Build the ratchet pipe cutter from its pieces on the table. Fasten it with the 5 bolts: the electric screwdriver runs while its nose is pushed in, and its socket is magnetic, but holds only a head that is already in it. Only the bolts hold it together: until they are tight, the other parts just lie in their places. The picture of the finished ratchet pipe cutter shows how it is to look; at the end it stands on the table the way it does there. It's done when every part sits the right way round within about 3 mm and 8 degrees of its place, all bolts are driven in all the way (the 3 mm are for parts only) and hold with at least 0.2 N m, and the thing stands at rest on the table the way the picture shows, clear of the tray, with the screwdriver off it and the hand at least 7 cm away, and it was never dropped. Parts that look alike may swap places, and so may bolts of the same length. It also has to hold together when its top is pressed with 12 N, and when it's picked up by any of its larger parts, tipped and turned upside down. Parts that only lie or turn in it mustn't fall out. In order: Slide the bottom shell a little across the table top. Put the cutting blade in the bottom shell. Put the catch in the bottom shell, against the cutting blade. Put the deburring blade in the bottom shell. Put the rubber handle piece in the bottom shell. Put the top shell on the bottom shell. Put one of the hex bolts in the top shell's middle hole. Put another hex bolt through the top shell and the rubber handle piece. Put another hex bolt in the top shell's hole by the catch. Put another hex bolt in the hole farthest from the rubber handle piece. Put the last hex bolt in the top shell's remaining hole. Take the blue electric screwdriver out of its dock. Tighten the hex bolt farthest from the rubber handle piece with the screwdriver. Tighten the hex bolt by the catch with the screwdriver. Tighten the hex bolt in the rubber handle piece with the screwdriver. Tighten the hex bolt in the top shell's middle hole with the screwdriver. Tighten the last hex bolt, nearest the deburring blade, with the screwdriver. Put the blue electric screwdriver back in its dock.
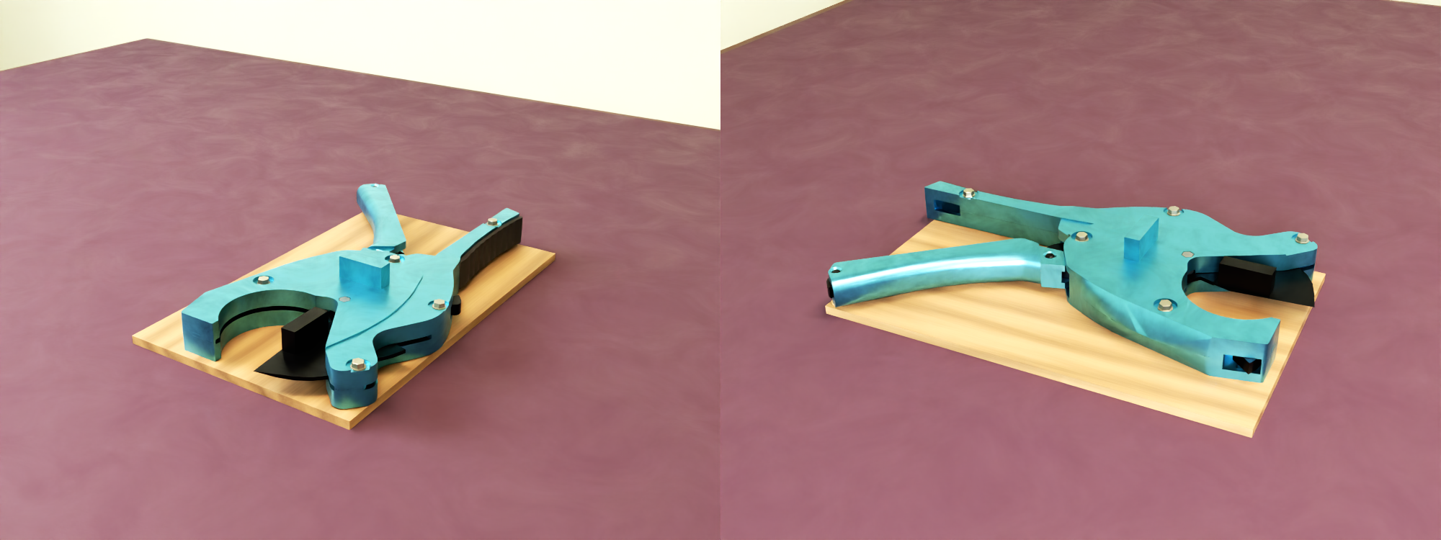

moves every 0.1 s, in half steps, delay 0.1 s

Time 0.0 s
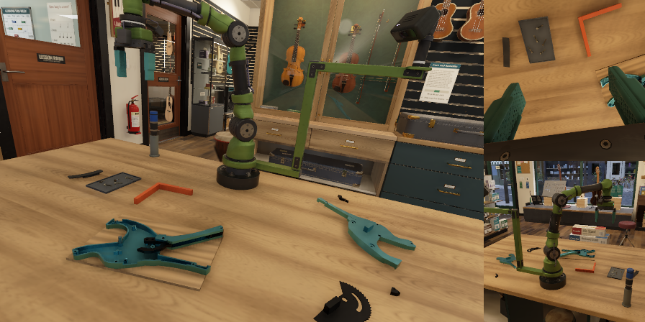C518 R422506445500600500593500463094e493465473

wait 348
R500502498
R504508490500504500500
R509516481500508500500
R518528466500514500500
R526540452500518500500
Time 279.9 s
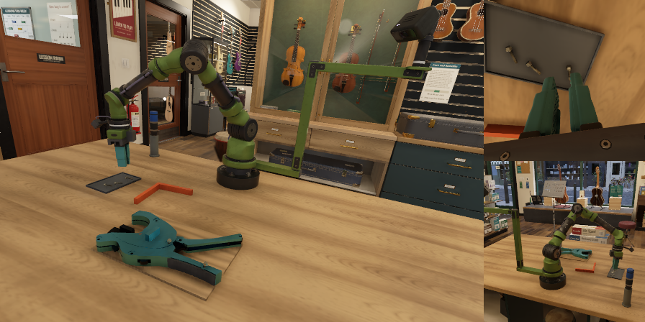C518 R402581459506600499501501600016e466487439

R493504505
hold
hold
R500500500
hold
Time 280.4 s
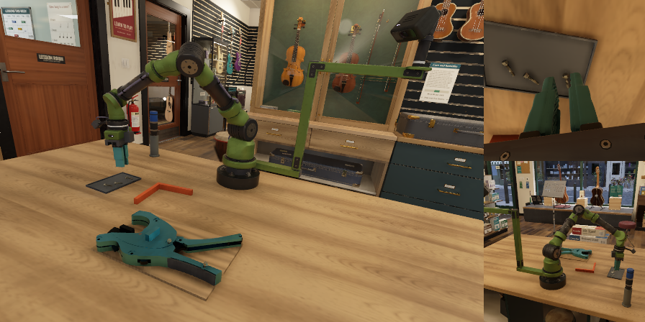C518 R401582460505600499507500600016e464489439

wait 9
R500506500
R500514500
R502528500
R504540499500502500500
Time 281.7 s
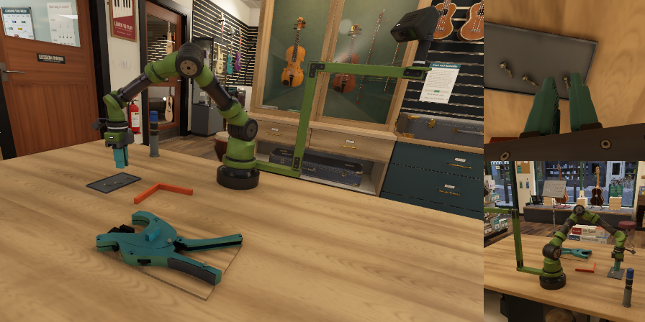C518 R401585460505600499507500600016e463490438

R504544499
R502540498
R500528500
R500518500
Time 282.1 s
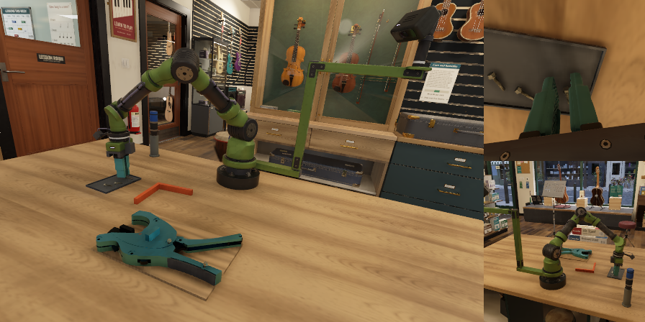C518 R401593460505600499508500600016e461493437

R502510500
R500506500
R500504500
R500504500500500500484
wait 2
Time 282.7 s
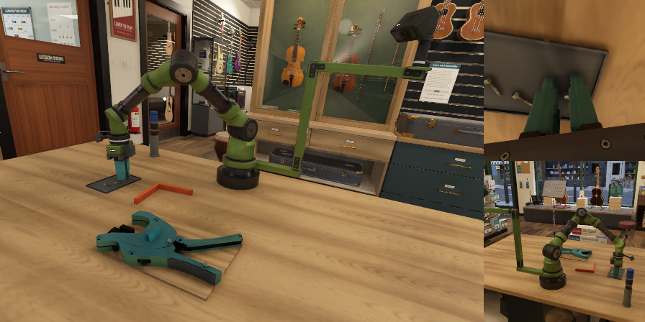C518 R402595460505600499508500600016e460495436

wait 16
R500502498
R500496498
R501488496500498500500
R504472488496494499500
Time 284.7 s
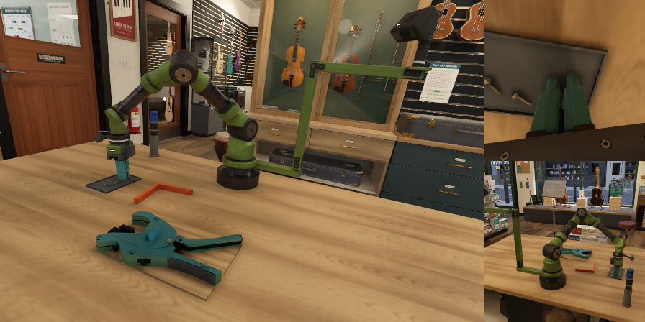C518 R402594460505600499508500600008e460495437

R510460475492488499500
R521454459486480498500
R530452442480470497500
R537456427472462495500
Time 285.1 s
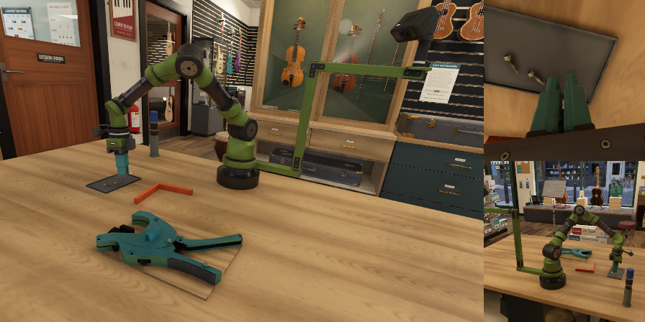C518 R404587455506600494499506600008e464489439

R541460416468458497500
R542466410465456500500
R543470410465456502500
R545472410465456504500
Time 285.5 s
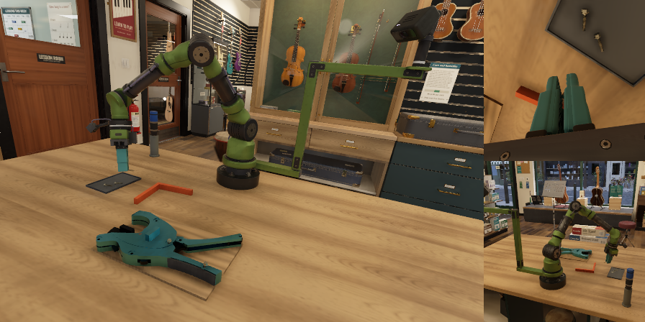C518 R412578437512596476470527592008e471481445

R544474408462456508500
R544476406460458511500
R544478406459458513500
R548482405459458515500
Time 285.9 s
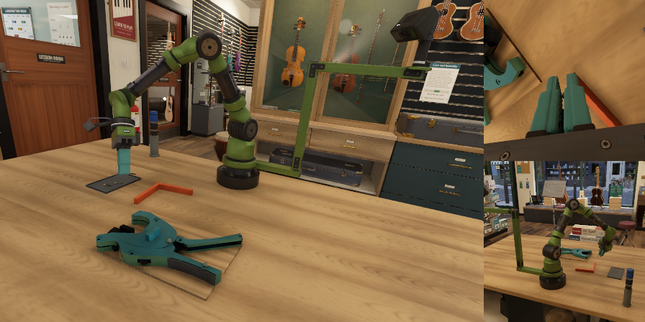C518 R422573418518588455442546567008e475477449

R548484405458460519500
R548488405456462521500
R546490404456464523500
R547494402455466525500
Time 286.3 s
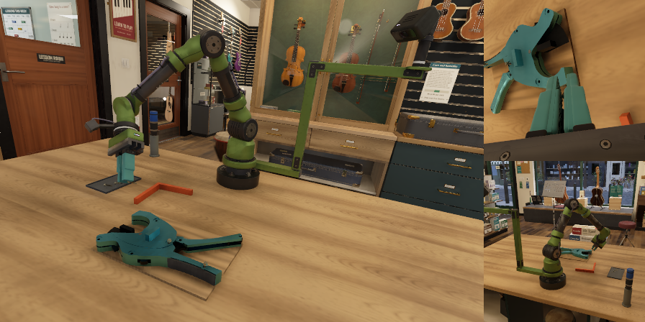C518 R432569397523574437420551530008e475476450

R545498402455468529500
R544500404454472531500
R544504406454474533500
R544508408454478533500
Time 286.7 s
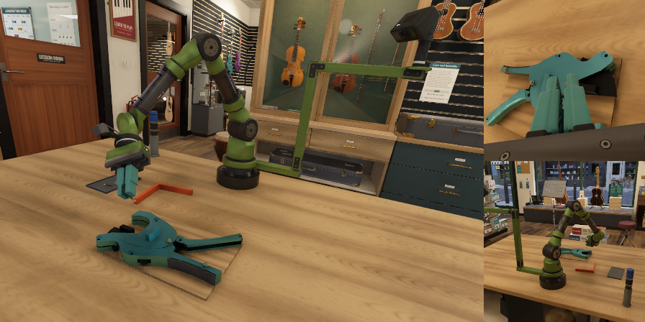C518 R442568376527555421408538494008e472479446

R541514414456480531500
R535524427463484528500
R528530442470488523500
R518530463479494515500
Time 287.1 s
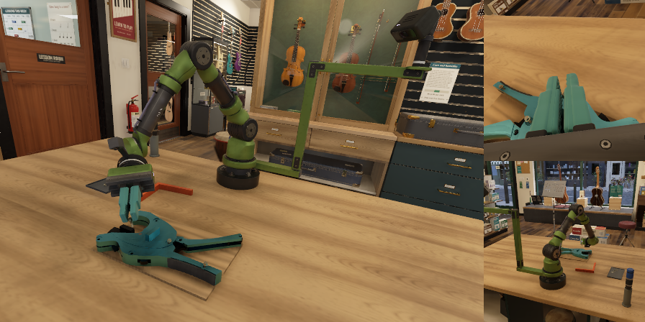C518 R451572357530534411405508471008e465490437

R512526480488498508500
R504520490
R503514496500498502500
hold
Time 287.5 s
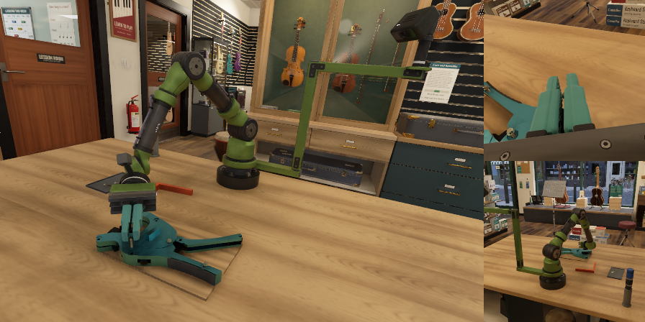C518 R454577353530528409405501469008e463494434

hold
hold
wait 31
R500504500
R500508498
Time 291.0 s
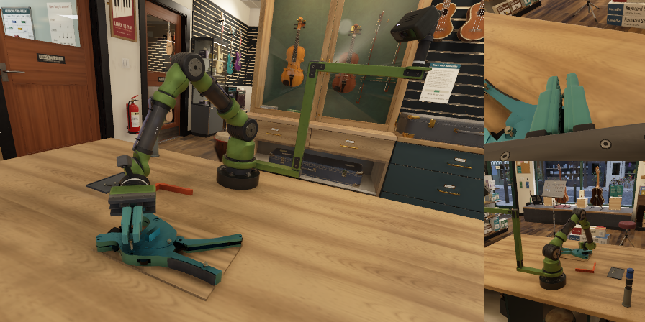C518 R454577353530529409405500468008e463494434

R500510498
R500510498
R500510500
R500508500
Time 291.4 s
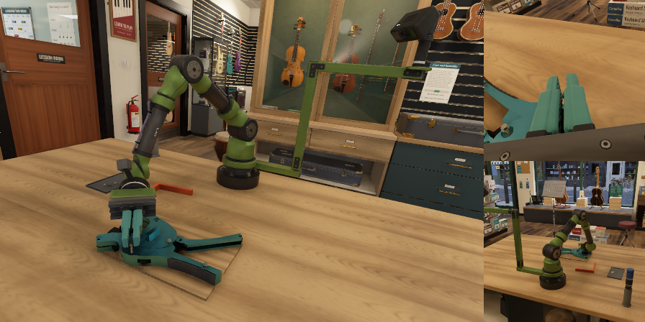C518 R454580352531529409405500468008e462496433

R498506500
R500506500
R500504500
hold
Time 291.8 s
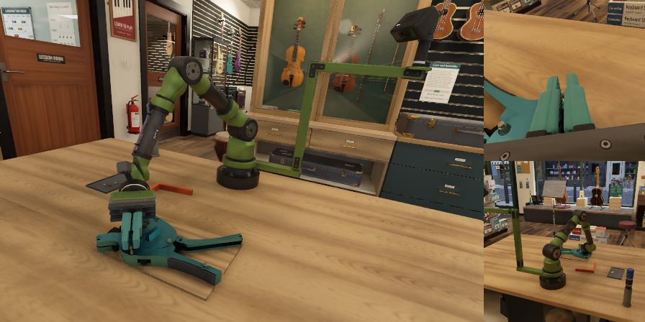C518 R454581352530529409405500468008e462497432

hold
hold
hold
hold
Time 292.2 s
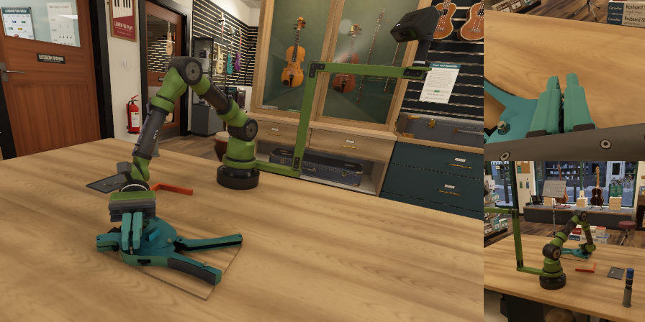C518 R454581352530529409405500468008e462497432

R500500500500500500514
R500500500500500500508
hold
hold
hold
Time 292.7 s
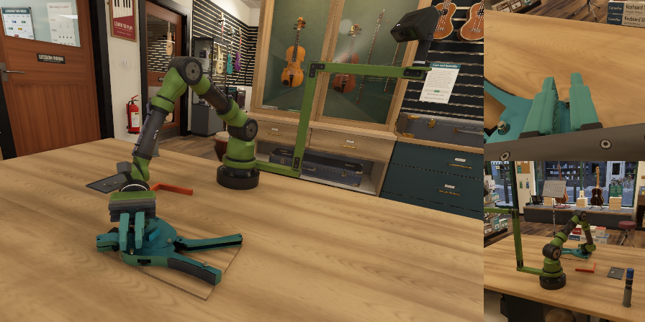C518 R454581352530529409405500468022e462497432

hold
hold
hold
hold
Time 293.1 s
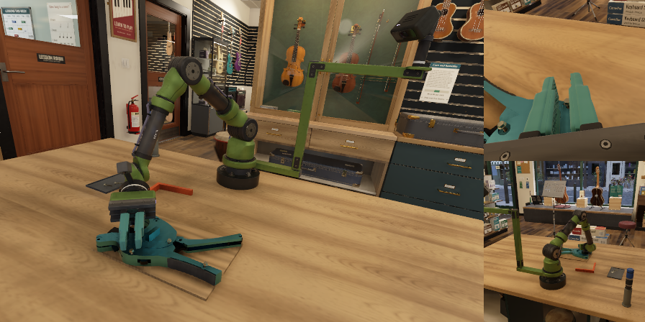C518 R454581352530529409405500468016e462497432

hold
hold
hold
hold
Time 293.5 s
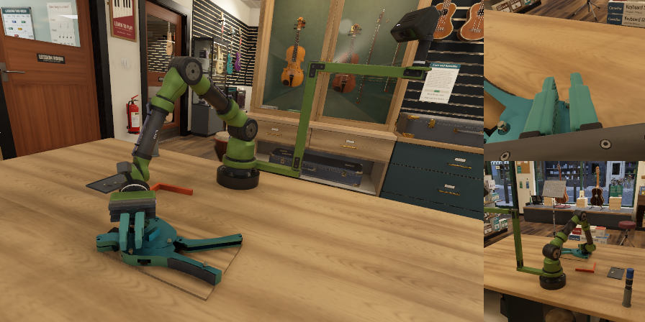C518 R454581352530529409405500468016e462497432

hold
hold
hold
hold
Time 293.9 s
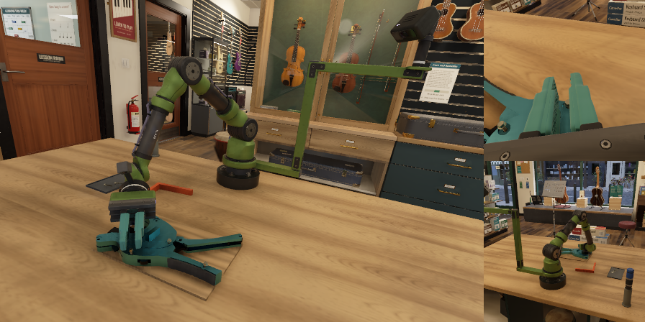C518 R454581352530529409405500468016e462497432

hold
hold
hold
hold
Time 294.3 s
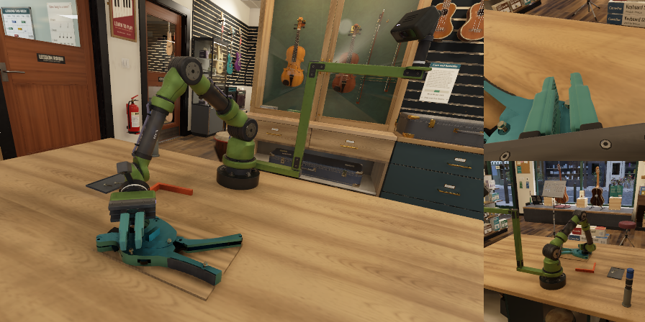C518 R454581352530529409405500468016e462497432

hold
hold
hold
hold
